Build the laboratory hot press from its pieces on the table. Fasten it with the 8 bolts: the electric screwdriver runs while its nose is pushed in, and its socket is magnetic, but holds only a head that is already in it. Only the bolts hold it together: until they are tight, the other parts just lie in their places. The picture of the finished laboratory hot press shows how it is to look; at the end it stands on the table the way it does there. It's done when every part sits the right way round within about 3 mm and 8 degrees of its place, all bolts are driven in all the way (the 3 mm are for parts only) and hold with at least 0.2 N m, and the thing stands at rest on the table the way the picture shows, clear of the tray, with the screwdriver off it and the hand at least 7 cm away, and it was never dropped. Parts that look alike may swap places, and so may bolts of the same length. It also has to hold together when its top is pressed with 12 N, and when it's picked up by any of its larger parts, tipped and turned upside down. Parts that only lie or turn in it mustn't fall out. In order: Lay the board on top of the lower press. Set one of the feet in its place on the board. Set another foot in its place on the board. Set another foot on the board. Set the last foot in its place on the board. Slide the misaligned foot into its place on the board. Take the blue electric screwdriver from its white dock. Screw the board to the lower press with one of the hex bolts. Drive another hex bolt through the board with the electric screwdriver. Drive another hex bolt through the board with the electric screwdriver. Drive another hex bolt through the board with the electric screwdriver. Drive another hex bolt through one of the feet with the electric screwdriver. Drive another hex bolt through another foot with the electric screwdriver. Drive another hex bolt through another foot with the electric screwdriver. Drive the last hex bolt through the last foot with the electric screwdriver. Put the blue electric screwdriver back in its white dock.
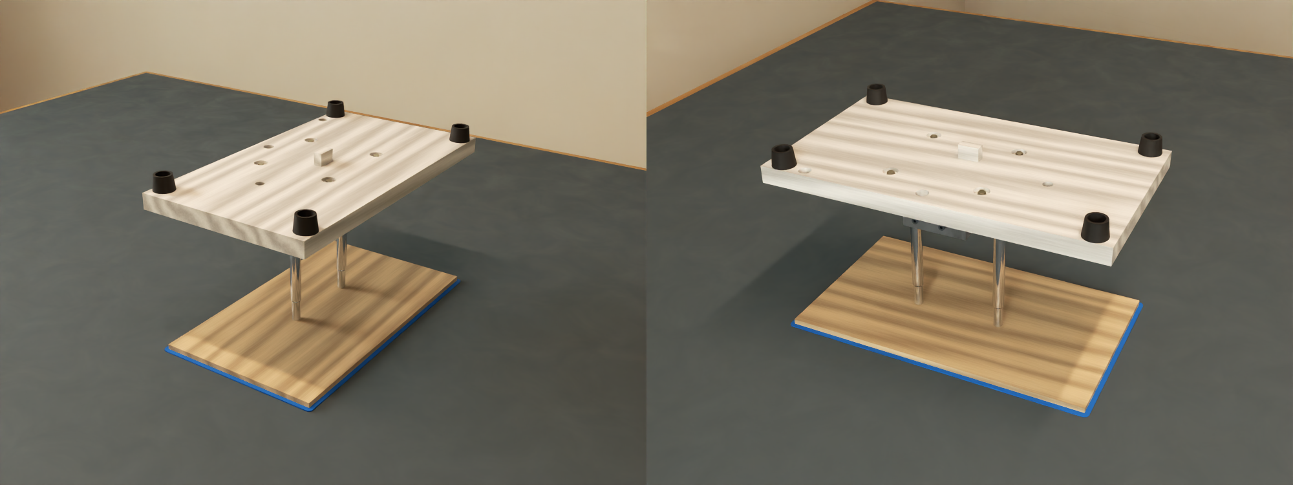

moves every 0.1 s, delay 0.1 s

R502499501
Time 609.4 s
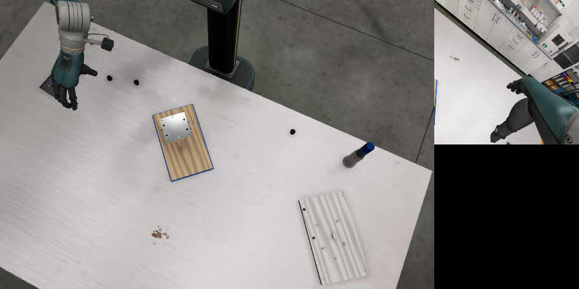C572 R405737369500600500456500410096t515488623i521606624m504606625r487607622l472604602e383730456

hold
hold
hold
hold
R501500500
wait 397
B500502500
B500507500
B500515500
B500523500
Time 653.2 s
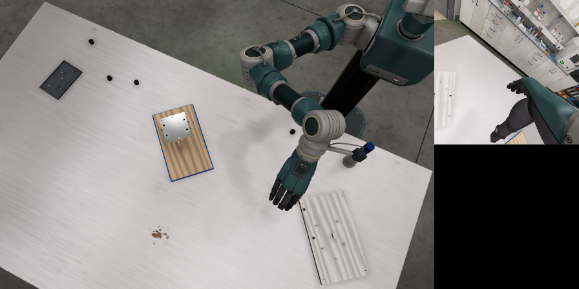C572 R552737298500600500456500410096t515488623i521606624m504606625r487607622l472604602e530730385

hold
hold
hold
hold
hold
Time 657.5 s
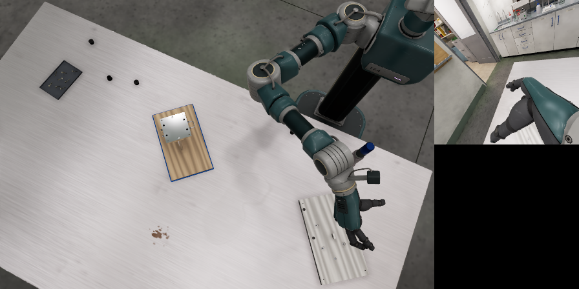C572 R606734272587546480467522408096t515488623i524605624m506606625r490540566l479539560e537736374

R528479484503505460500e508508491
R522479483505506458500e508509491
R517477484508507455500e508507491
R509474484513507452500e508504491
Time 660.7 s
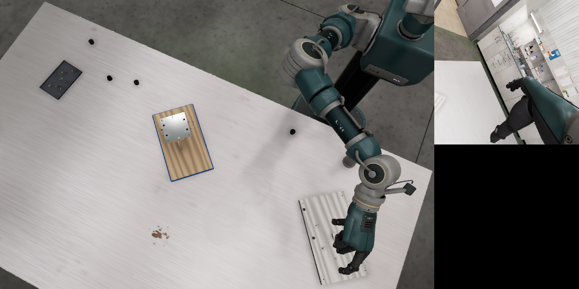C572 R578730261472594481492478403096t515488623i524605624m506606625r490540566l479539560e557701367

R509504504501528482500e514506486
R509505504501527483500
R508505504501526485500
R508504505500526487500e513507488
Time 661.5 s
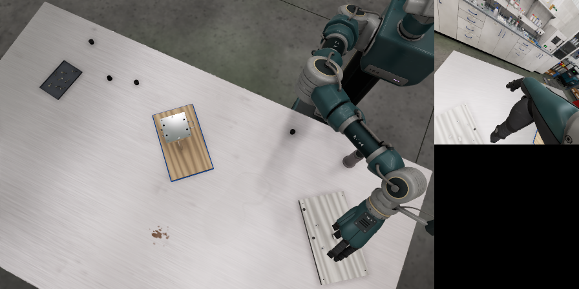C572 R585734265506599491422499437096t515488623i524605624m506606625r490540566l479539560e567705359

R506503506500519493500
R505503506500517494500
R504503505501515495500
R504502505501513496500
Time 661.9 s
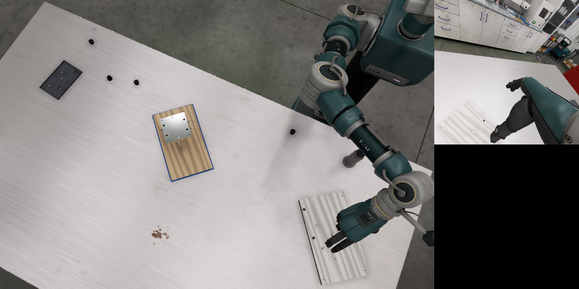C572 R587736267513598488409507460096t515488623i524605624m506606625r490540566l479539560e570706357

R504502505500512497500
R504501505500510498500
R504501504500508498500e506506495
R503501503501506499500
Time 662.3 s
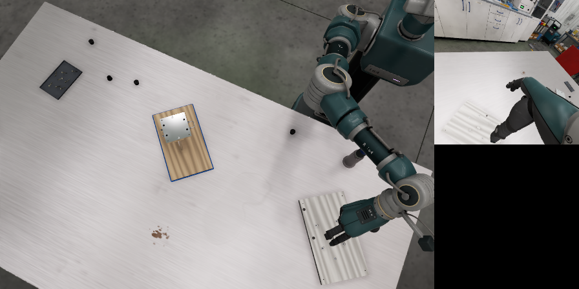C572 R589737269515598486404512475096t515488623i524605624m506606625r490540566l479539560e572707356

R502501502501504499500
R501499501500502500500
hold
hold
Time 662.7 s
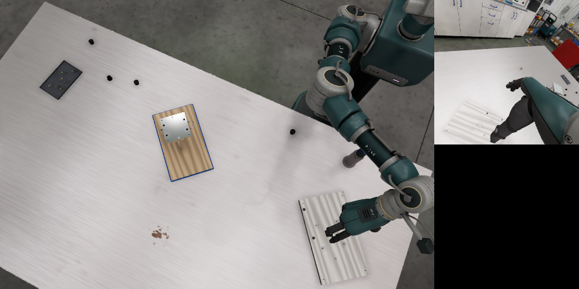C572 R589737269516598486403513480096t515488623i524605624m506606625r490540566l479539560e573708355

R501500501
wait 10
R501502501
R501509499
R500518497
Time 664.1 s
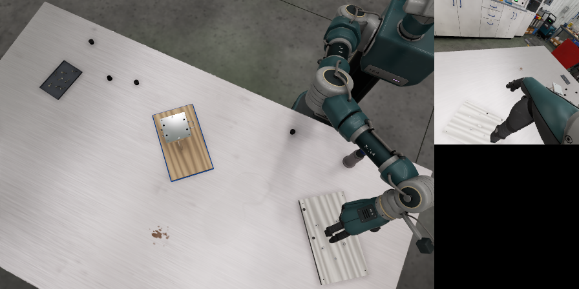C572 R589738269516598486403513480096t515488623i524605624m506606625r490540566l479539560e572709355

R498528496500501500500
R496536495500501501500
R495543495501501501500
R496547495e494523495
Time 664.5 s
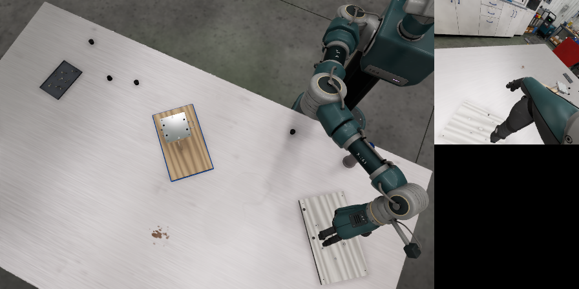C572 R587753266515598486403512481096t515488623i524605624m506606625r490540566l479539560e570716353

R497549496
R498549497
R500550499
R501549501e496524498
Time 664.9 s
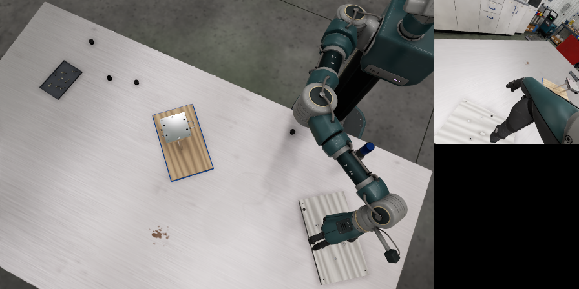C572 R585774265515598487402512481096t515488623i524605624m506606625r490540566l479539560e567727352

R502549503
R503548505
R506547507
R508544507499499500500
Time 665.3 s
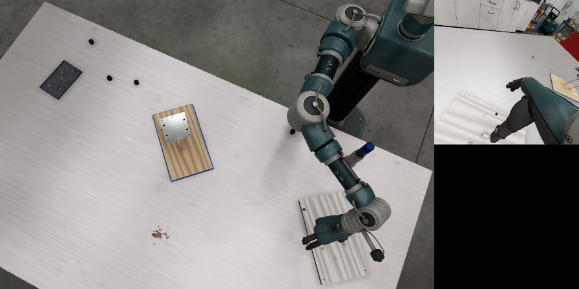C572 R586794266515598487402512481096t515488623i524605624m506606625r490540566l479539560e565737352

R508539506e500519500
R506532506
R504522505500500499500
R502514504
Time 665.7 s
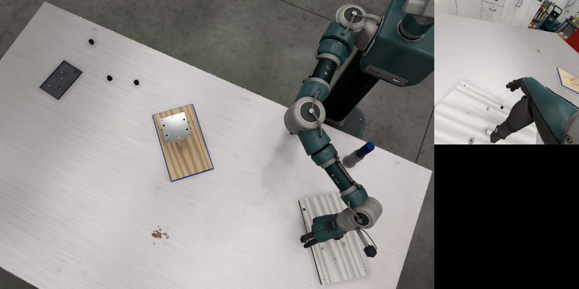C572 R589808269515598486403512480096t515488623i524605624m506606625r490540566l479539560e565744352

R501507503
hold
hold
hold
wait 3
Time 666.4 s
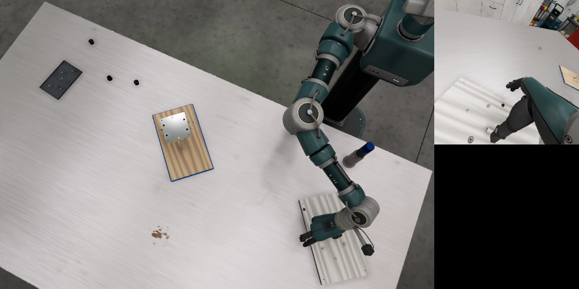C572 R589810269516598486403513480096t515488623i524605624m506606625r490540566l479539560e564745352

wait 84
R503502501
R506506502500499500500
R509511503
R509513503499498500500
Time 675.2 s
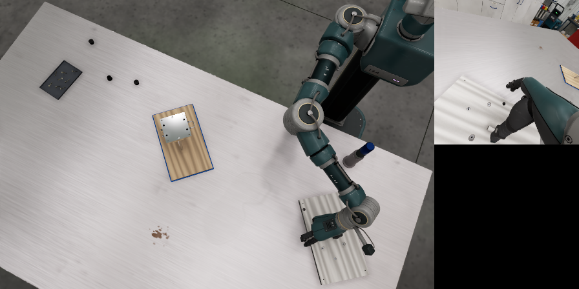C572 R591812270516598486403513479096t515488623i524605624m506606625r490540566l479539560e565746352

R508513502
R505511501
R503509501
R502508501
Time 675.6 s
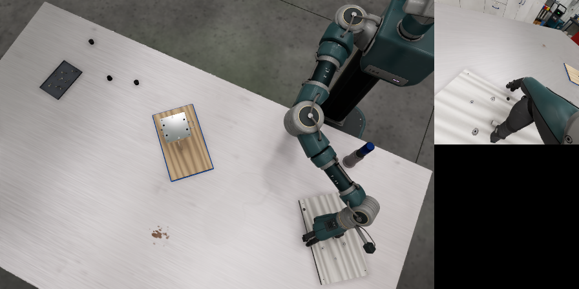C572 R593817270516598486403513478096t515488623i524605624m506606625r490540566l479539560e566749352

R501508501
R500508501e503502499
R500506501
hold
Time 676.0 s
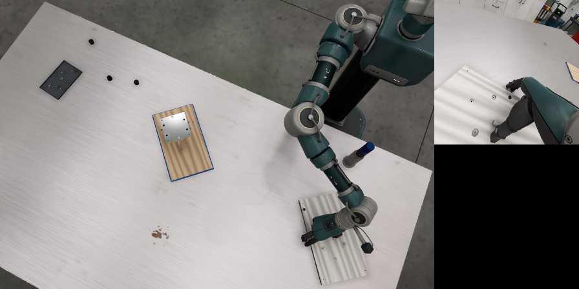C572 R592820270516598486403513478096t515488623i524605624m506606625r490540566l479539560e566750352

hold
Rt500502501i500495501m500497500
Rt500505501i500492501m500495500
Rt500504501m500494500
Rt500506501i500495500m500494500
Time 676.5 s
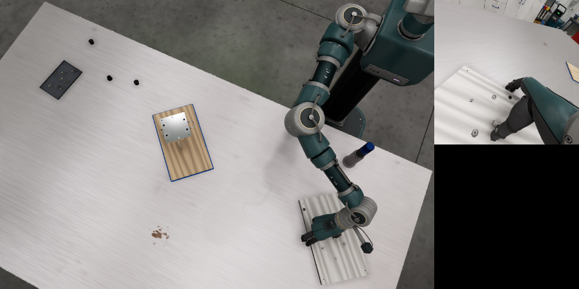C572 R592820270516598486403513478094t515492624i524598625m506603625r490540566l479539560e566750352

Rt500506500i500495500m500494500
Rt500506500i500495500m500494500
Rt499500500i499500500m500494500
Rt500499500m500494500
Rt500508501i500495501m500497501
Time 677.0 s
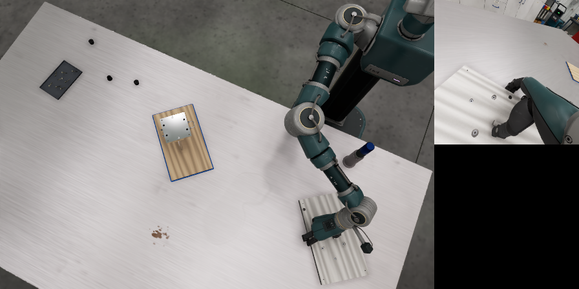C572 R592821270516598486403513478087t515494624i523597625m506596625r490540566l479539560e566750352

Rt501525501i500487501m500490500r500501498l500501498
Rt501540498i499479501m500482499r500500497l501500497
Rt502545496i499476500m500477498r500500497
Rr500500497l501500497
Ri499476500r500500497
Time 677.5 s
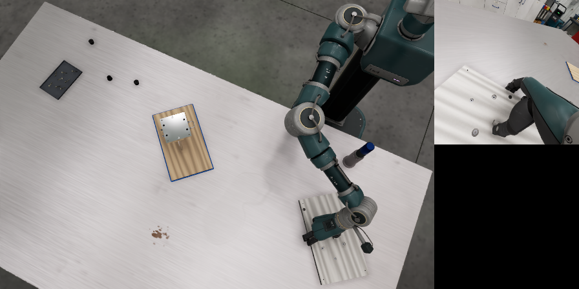C572 R593821270516598486403513478082t515499625i524595625m506596625r490540563l479539557e566750352

Rr500500497l500500498
Rr500500497l500500498
Rl500500498
Rr500501497l500501498
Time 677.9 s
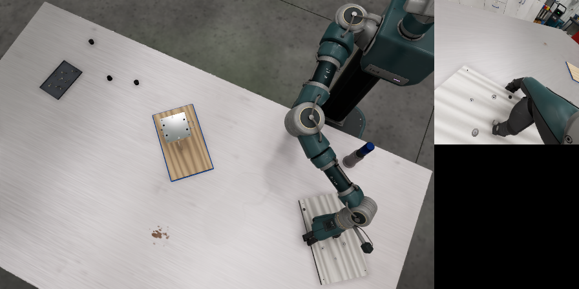C572 R593820270516598486403513478082t515499625i524595625m507596625r490540560l479540554e566750352

Rl500501498
hold
Rr500501499
Rl500501499
Ri498476500r499501499
Rr499501499
hold
Rr500502499
hold
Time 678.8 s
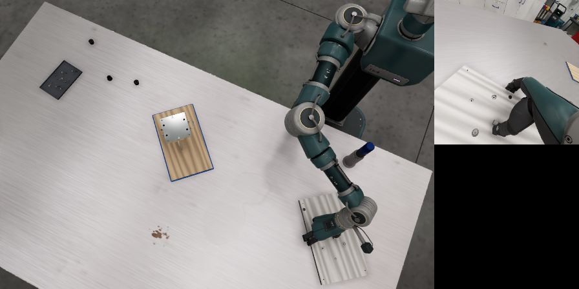C572 R593820270516598486403513478082t515499625i523595625m506596625r490543556l478541551e566750352

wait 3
R501499501
R501497501
R501494500
R501491500
R501488501
R501484502
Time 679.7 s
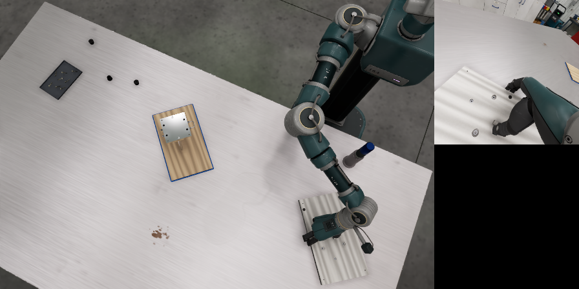C572 R592819270516598486403512478082t515499625i523595625m506596625r490543556l478541551e566749352

R501481501
R501481501
R501482501
R501483501
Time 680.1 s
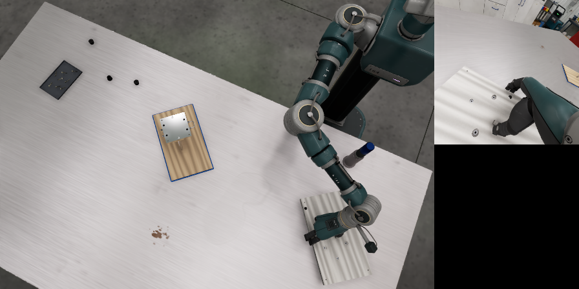C572 R593812270516598485403512478082t515499625i523595625m506596625r490543556l478541551e565746352

R501487501501500499500
R501492501
hold
R501498500
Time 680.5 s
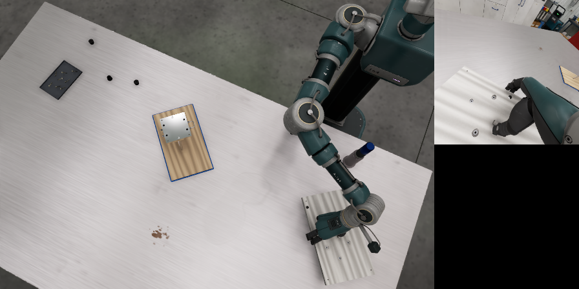C572 R593808270516598486403513478082t515499625i523595625m506596625r490543556l478541551e564744352

Rt503543495
hold
hold
hold
hold
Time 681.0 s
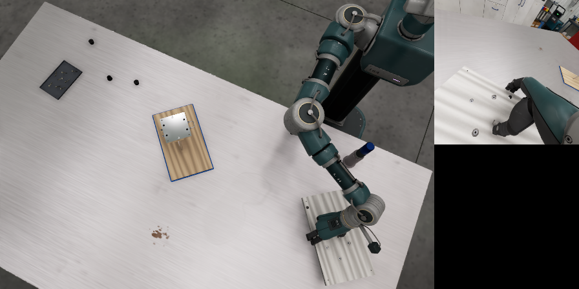C572 R593808270516598486403513478082t515499624i524596625m507596625r490543556l478541551e565744352

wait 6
Ri499475500
hold
Rt504543496
hold
hold
hold
hold
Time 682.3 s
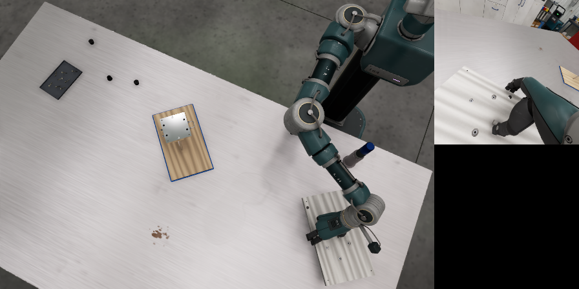C572 R593808270516598486403513478082t516499625i524595625m507596625r490543556l478541551e565744352

Ri498475500
hold
hold
hold
hold
hold
hold
hold
hold
hold
Rt502543495
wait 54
Rm499477497
hold
hold
hold
hold
hold
hold
hold
hold
hold
hold
hold
hold
hold
hold
Rt502543496
hold
hold
hold
Rt501543496
hold
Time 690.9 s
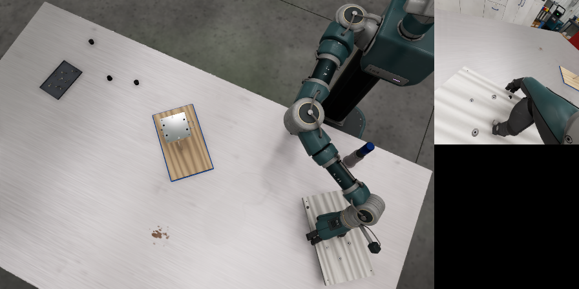C572 R593808270516598486403513478082t515499624i523595625m506596625r490543556l478541551e565744352

hold
hold
Rt503543496
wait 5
Rt504543496
hold
hold
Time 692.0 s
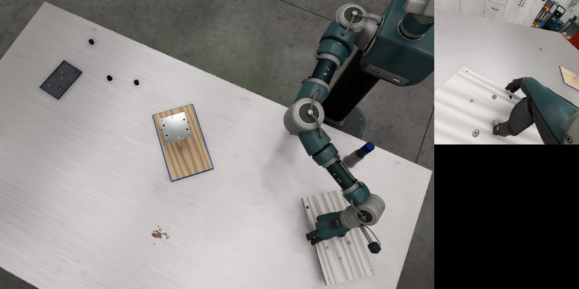C572 R593808270516598486403513478082t515499624i523595625m506596625r490543556l478541551e565744352

hold
hold
hold
hold
hold
hold
hold
hold
hold
Rt502543496
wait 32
Ri498474500
Rt503543496
hold
hold
Rm501478498
hold
